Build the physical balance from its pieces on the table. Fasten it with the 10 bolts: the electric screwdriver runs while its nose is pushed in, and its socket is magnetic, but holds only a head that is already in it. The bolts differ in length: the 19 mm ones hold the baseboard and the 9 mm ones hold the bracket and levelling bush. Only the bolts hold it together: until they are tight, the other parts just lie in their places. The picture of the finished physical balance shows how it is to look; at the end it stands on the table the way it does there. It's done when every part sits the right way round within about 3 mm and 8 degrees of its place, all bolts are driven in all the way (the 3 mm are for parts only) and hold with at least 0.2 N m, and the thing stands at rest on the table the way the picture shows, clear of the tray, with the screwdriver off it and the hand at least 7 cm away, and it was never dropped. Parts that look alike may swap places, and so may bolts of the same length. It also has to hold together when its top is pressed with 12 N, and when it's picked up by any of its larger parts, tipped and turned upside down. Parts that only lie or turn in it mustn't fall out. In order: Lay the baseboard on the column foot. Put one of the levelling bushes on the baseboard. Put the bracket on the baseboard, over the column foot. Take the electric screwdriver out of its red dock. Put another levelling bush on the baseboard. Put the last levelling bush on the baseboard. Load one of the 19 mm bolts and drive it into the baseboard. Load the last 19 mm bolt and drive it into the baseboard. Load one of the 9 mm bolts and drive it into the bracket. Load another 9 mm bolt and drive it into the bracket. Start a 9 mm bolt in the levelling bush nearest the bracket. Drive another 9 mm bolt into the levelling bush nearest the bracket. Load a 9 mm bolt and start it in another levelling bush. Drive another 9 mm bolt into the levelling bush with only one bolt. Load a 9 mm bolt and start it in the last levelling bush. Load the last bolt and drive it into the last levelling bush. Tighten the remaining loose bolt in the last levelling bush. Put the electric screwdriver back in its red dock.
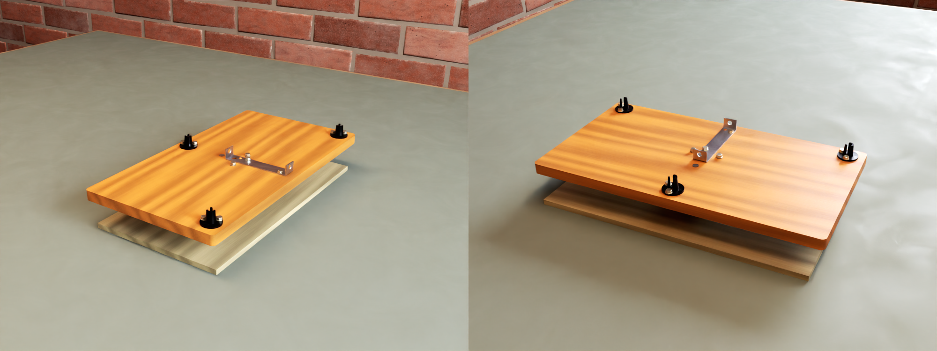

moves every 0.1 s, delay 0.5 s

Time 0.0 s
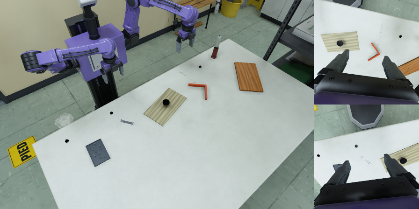C552 R440700453498600500578502562094e361645428 L543683502500600501580499559094e471624542

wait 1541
L500499500
R500496500 L500496500e500496500
R500488500e500488500 L500488500e500488500
R500479500e500479500 L500480500e500479500
R500472500e500472500 L500472500e500471500
R499467500e500467500 L499467500e500466500
R500464500e500463499 L500464500e500463500
R500464500e501462498 L500464500e500460500
R500467500e501463497 L500466500e500459499
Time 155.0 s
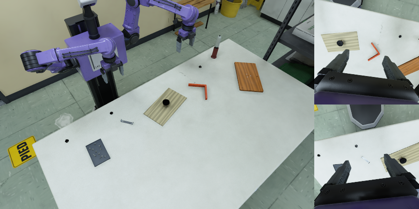C552 R440698453498600500578502562094e361641428 L543680502500600501580499559094e471621542

R499472500e501466495 L500472500e500461499
R500479500e501472494 L500479500e500466499
R500488500e502481494 L500488500e500475499
hold
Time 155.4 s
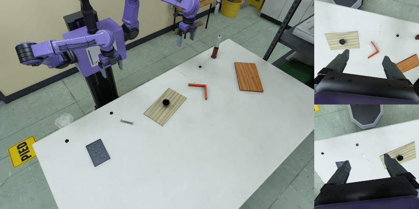C552 R440687453498600500578502562094e360633429 L543670502500600501580499559094e471613542

hold
hold
hold
hold
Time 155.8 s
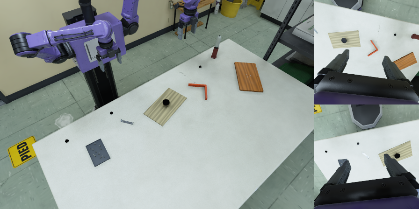C552 R440676453498600500578502562094e361621428 L543658502500600501580499559094e471601542

hold
hold
hold
hold
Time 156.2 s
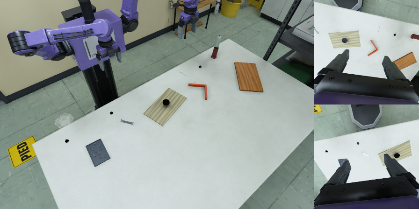C552 R440676453498600500578502562094e361620428 L543658502500600501580499559094e471599542

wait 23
R502500498499501499500
R506501494498502497500
R511502489495504493500
R517502483493505490500
R523501478491507486500
R529499474490508483500e496500499
R534496471489509479500
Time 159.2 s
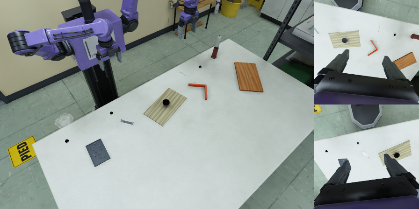C552 R441676452499600499579501561094e361620428 L543658502500600501580499559094e471599542

R538492468489509475500e494500500
R542487467489508472500
R544481468490507468500e492501499
R545475472491505466500e492502499
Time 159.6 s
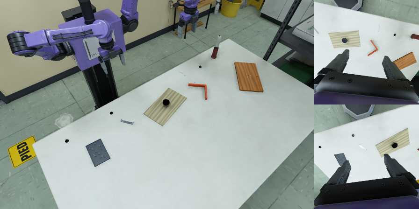C552 R449676444514598488583495555094e360620427 L543658502500600501580499559094e471599542

R545470478493502464500e491501499
R543465487496497463500e491503498
R539462497498492463500e490502498
R533463508501487465500e490503498
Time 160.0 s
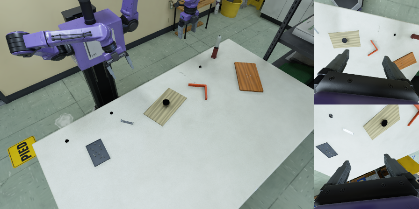C552 R462673434538589474585478548094e359621427 L543658502500600501580499559094e471599542

R526465518502482469500e490504498
R519468523502477473500e490506496
R512473521499474478500e490507495
R505479513493471483500e490510493
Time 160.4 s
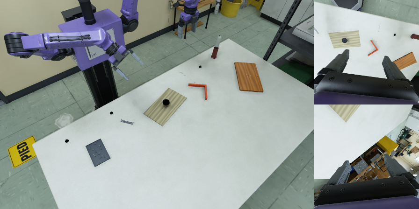C552 R479662426571562468569447550094e357621427 L543658502500600501580499559094e471599542

R497489500485471488500
R489504487479472493500e489516489
R481521477475474500500e489517488
R473540469473475508500e489518489
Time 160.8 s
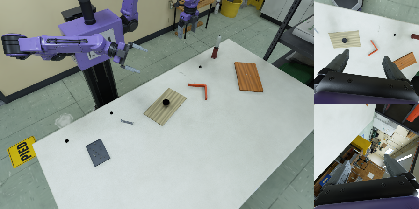C552 R489649433594531488532427560094e353622426 L543658502500600501580499559094e471600542

R465557462472478515500e490516491
R457568455473481521500e490515493
R449576449474484526500e490514493
R441579443475487530500e491513494
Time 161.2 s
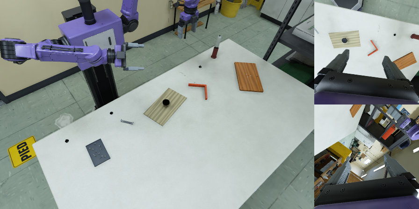C552 R489646433597518517498438578094e350626424 L543658502500600501580499559094e471600542

R433578438477490532500e492512495
R427572436479493534500e492511497
R424564437481496534500e493510497
R423554440483498534500e494509497
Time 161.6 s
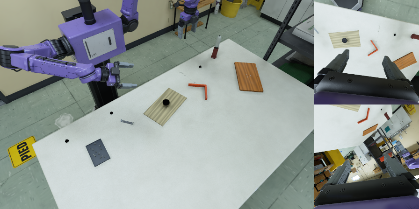C552 R476666419584544532483465592094e346632420 L543658502500600501580499559094e471599542

R425544445485499532500e495507498
R429535451487500529500e496507498
R436526458488501525500e496506499
R445519466490501522500
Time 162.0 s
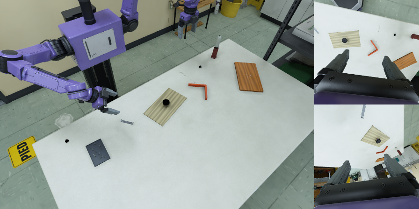C552 R451694398556580523481485597094e342637418 L543658502500600501580499559094e471599542

R456513474492501518500e498503499
R468508481495501513500
R481504489497501508500
R491501494
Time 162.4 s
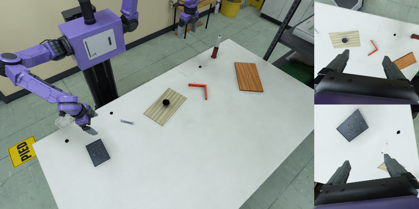C552 R421712376518598506484497599094e339641417 L543658502500600501580499559094e471599542

hold
R500500500
hold
hold
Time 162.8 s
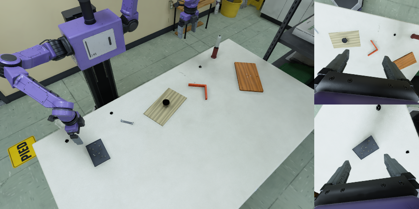C552 R408715369502600499485501599094e338642417 L543658502500600501580499559094e471599542

hold
hold
hold
hold
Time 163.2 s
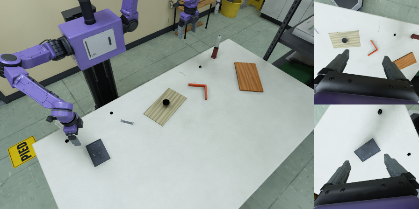C552 R406716368500600498485501599094e338642417 L543658502500600501580499559094e471599542

L499502500500500501500
L496506500502501503500e507501505
L493513499503501506500e516502511
L489517498505502509500e525504518
L487519498506503510500e533507523
L486518497507504510500e539511529
L487514496506505508500e542516533
L490507496505505504500e544521536
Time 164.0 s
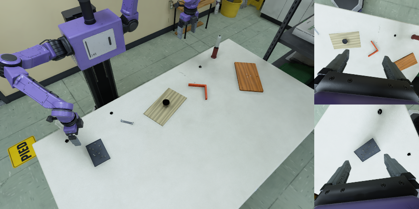C552 R406716368500600499485501599094e338642417 L542659502498600502581500559094e471599543

L496499497502504500500e543525537
L502492498499502496500e540529537
L508488500496499493500e536531536
L513485502494497492500e531532533
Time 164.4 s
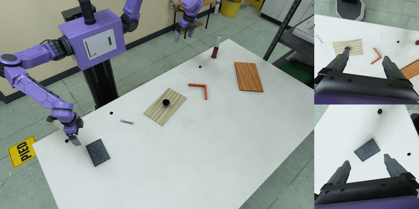C552 R406716368500600499485501599094e338642417 L538666501486599510583505556094e482602550

L515483504492495491500e525531528
L515484505492494492500e519527523
L512487506494495494500e513521517
L508492504496496496500
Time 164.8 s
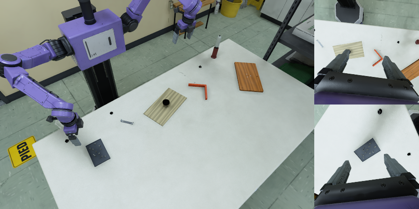C552 R406716368500600499485501599094e338642417 L537665500488598513585504552094e498610563

hold
L501499500
hold
hold
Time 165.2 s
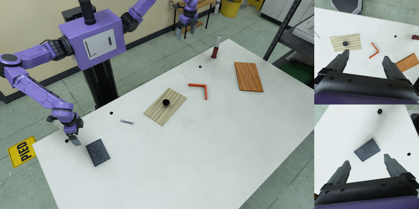C552 R406716368500600499485501599094e338642417 L542659501498600503582500558094e507621574

hold
hold
hold
hold
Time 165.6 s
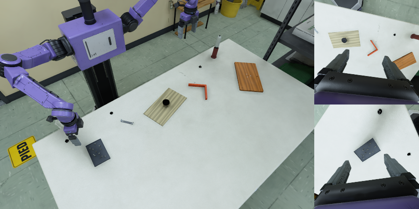C552 R406716368500600499485501599094e338642417 L544658502500600501580499560094e509624577

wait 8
R500498500500499500500 L499500499500501500500
R499491501500496500500 L493502493500503500500e505505498
R496483504500490500500 L486505486500507500500e510509495
R487478513499482500500 L478509476500512500500e513512490
R477478524499475500500 L471512468500516500500
R468484533500471500500 L464514461500518500500e507501478
R464492538500469501500 L460514457500519500500
R463500539501470501500 L458515455500520500500
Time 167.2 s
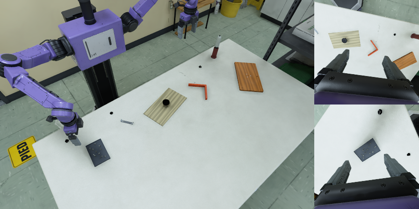C552 R406714368500600499483501598094e338642417 L542658500500600501582499558094e511625576

R467505536501473501500 L458516454499520501500e501495466
R476509527501482501500 L459516455499520501500
R486512517 L460516455499520501500
R494510508 L460516455499521500500
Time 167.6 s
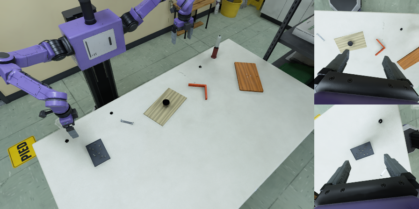C552 R400707375501600497458503591094e327643421 L533662491501600501590499543094e513627571

L460516455499521500500
L461516456499521500500
L461515457499520500500
L461515457499520500500e490505455
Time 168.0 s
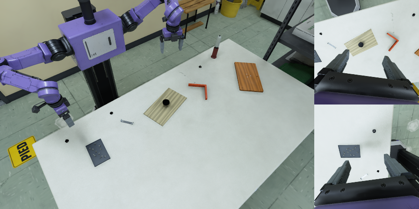C552 R388709389501600497430503571094e311657428 L516668474501600502599499517094e513624555

L460515456499520500500
L460516456499520501500
L459516456499520501500e482512454
L459516457499520500500
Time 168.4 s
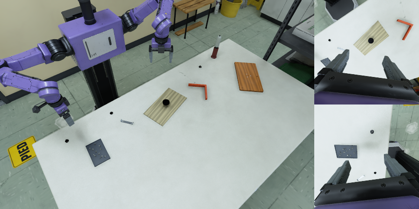C552 R387711390500600498429502571094e310658428 L501674458501600501600499491094e510623540

L459517458499521500500
L460517458499521500500e474519456
L461518458499521500500
L463524460499520500500
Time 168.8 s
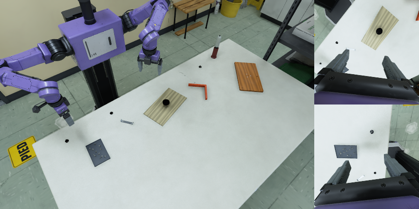C552 R387711390500600498429502571094e310658428 L489679445501600501595499469094e506625527

L467531463499519500500
L475540472499513500500e479529472
L484544481
L492540490
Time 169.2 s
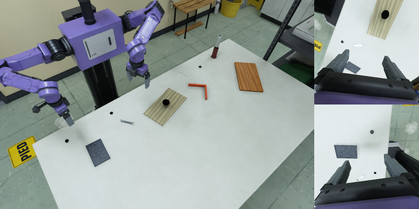C552 R387711390500600498429502571094e310658428 L472686429501600501582500443094e495632506

L497531495
L499517498
hold
L500501500
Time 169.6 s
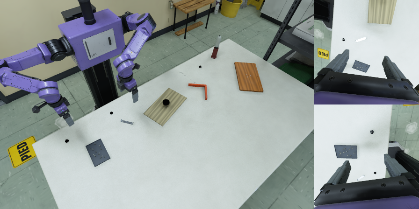C552 R386711390500600498429502571094e310658428 L461698417501600501569500427094e486643495

hold
L501500500
hold
hold
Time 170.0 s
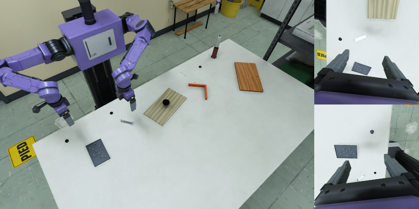C552 R387711390500600498429502571094e310658428 L460708415501600500568500427094e485646494

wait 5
B500500502
R503500500500499500500 L502500502 B500500507
R508500500500498500500 L506500504500499500500 B500500514
R514500500500497500500 L512500507500498500500e512499506 B500500522
R518500500500497500500e513487493 L516500509500496500500 B500500530
R521499500500496500500 L517500511500496500500 B500500537
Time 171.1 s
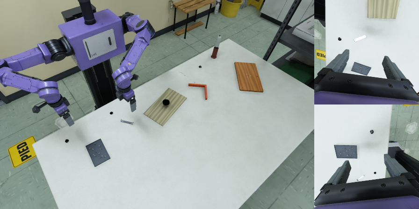C552 R387711390500600498429502571094e310658428 L460708415501600500568499427094e485646494

R521499501500496500500 L517500511500496500500 B500500544
R520499502499496500500 L515499511500496500500 B500500550
R518500503499496499500 L513500512500496500500 B500500556
R517499504500497499500 L512499512500497500500 B500500562
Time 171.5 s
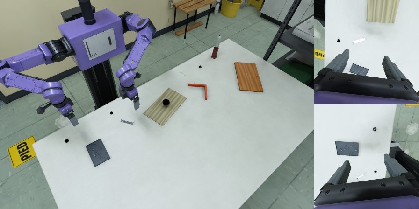C552 R394711390501600498425502567094e316656424 L466708418501600500572499430094e489645498

R516499504500497500500 L511500512500497500500 B500500568
R515499505500497500500e514495497 L510500512500497500500 B500500572
R513500505500497500500 L509500512500497500500 B500500576
R511500505500497499500 L506499510500497500500 B500500579
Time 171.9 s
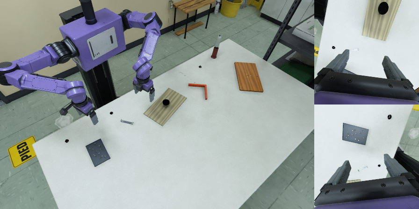C552 R419711392500600498415501553094e337650413 L485708432501600500583499444094e497644514

R509500505 L504499509 B500500582
R507499506 L503499508500498500500 B500500584
R506499505500499500500 L503500508 B500500586
R505499504 L502500506 B500500586
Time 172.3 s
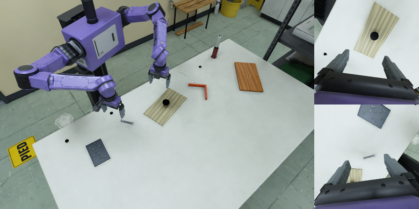C552 R451711401501600498405501531094e367646403 L506708456501600500594499465094e501643538

R503500503500499500500 L500500504 B500500586
B500500586
B500500585
R499499499 B500500583
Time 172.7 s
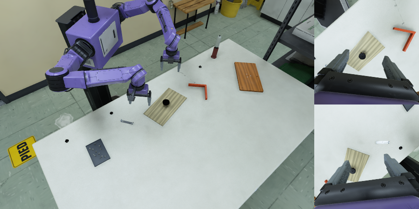C552 R484711420502600499400502505094e401645400 L522708487501600500600499491094e497641566

R498500498 L500500498 B500500580
R497500496500501500500 L500500495 B500500577
R496500493 L501500492500501500500 B500500573
R496499491500502500500 L501500490500502500500 B500500568
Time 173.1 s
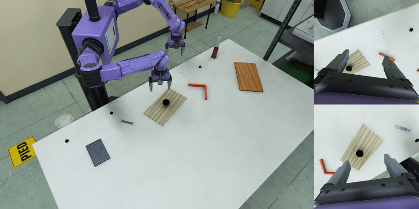C552 R511711447502600499402502479094e436645407 L530708522501600501599499517094e485641592

R495499489500502499500 L501500489500503500500e504505492 B500500562
R495500487500503500500 L502499488500503500500 B500500557
R495500486500503500500 L503499487500503500500 B500500551
R496500486500503500500 L504499486500503500500 B500500545
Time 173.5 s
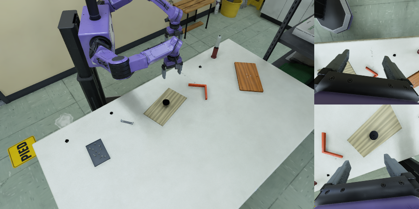C552 R527711476502600500410502457094e464645419 L529708553501600501592499540094e469641610

R496500484500503500500 L505500485500503500500 B500500538
R496500483500504500500 L506500484500503500500 B500500531
R496500481500504500500 L507500483500503500500 B500500523
R496500481500504500500 L507500482500504500500 B500500516
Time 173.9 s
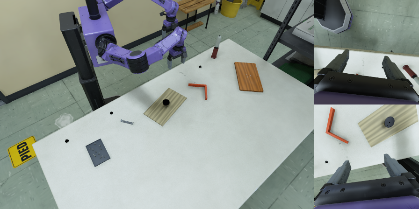C552 R535711499502600500419502442094e485648432 L523708576500600501583499555094e452643621

R496500480500504500500 L507500482500504500500 B500500508
R497500480500504500500 L507500482500504500500 B502500502
R497500482 L506500484500504500500 B506500499
R498501487499502500500 L505500488e505505492 B513500499
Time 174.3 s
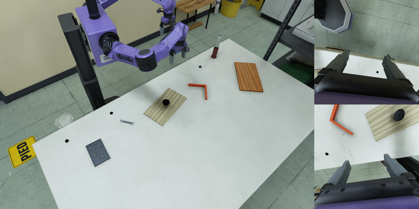C552 R537711508502600501423502437094e490650436 L520708583500600501580500560094e447643621

R499501493499502501500 L504501494 B519500500
R501501499499501501500 B526500500
B532500500
L501500501 B538500500
